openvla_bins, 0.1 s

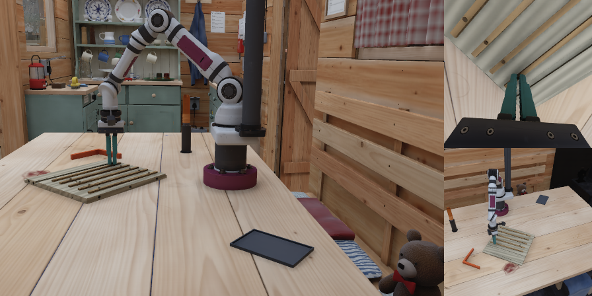R -374 43 1383, -3 98 22, -98 1 -18, 5. Camera 1149, 2 -98 -22

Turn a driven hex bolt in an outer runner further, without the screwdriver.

128 128 128 128 127 128 1
